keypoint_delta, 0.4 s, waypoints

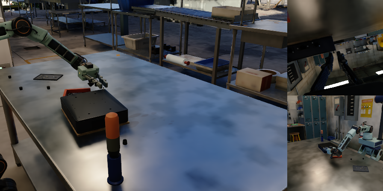R -202 449 1228, 57 14 -81, 81 3 58, 17. Base. Camera 532, 0 38 92, 100 1 0

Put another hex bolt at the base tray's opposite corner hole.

R500500500496500498504500503 B500500500
